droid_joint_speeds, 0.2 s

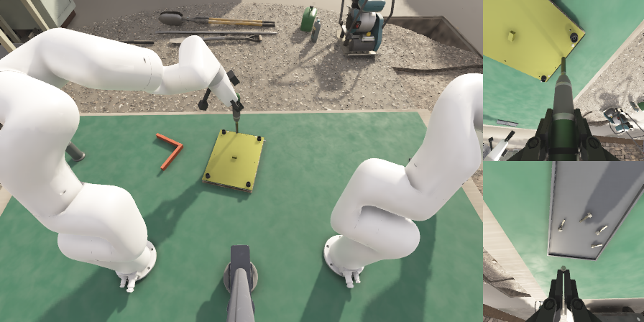R joints -26 24 -30 121 54 35 87, 397 -753 70, 37 -3 -93, 9 100 0, 2. L joints 5 13 25 116 22 33 123, 553 9 196, 17 -43 -89, 93 36 0, 29. Camera -90 -1 795, 55 -1 -84, -2 -100 0

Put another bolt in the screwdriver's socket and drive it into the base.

[0.00, 0.00, 0.00, 0.00, 0.00, 0.00, 0.00, 1.00, -0.26, 0.04, 0.28, 0.03, -0.11, -0.06, 0.07, 1.00]
